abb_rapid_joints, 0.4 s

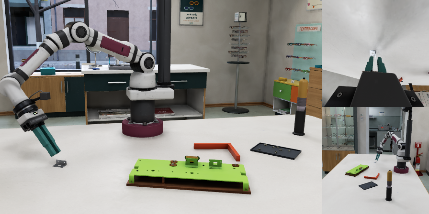R joints 63 62 70 6 86 15, 300 -329 42, 29 51 -81, -87 49 0, 12. Camera 1318 -231 385, -95 22 -20, 23 97 1
MoveAbsJ [63.2,62.2,69.7,5.9,86.3,15.3], vmax, fine, tool0;
g_MoveTo 11.9;

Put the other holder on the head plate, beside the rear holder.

MoveAbsJ [62.7,63.7,70.4,7.5,83.7,15.4], vmax, fine, tool0;
g_MoveTo 12.0;
